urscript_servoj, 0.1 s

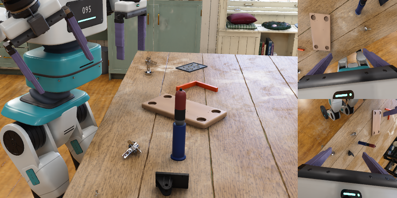R joints 24 91 8 103 -60 102 -125, 363 -395 335, 18 42 -89, 48 75 45, 128. L joints 105 18 -76 115 -69 100 -79, 304 26 280, 0 0 -100, 0 -100 0, 128. Torso joints 328. Base. Camera 953 -1105 619, -43 83 -36, 89 46 1
servoj([0.4112, 1.5908, 0.1467, 1.7957, -1.0404, 1.7845, -2.1854]) # right
rq_move(0) # right
servoj([1.8385, 0.3139, -1.3220, 2.0006, -1.1965, 1.7518, -1.3863]) # left
rq_move(0) # left
set_torso([0.328])
set_base([0.000, 0.000, 0.0000])

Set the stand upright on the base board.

servoj([0.6020, 1.4183, -0.0227, 1.6961, -1.1264, 1.8123, -2.0923]) # right
servoj([1.8326, 0.3152, -1.3275, 2.0050, -1.2036, 1.7476, -1.3859]) # left
set_torso([0.331])
set_base([0.000, 0.000, -0.0004])
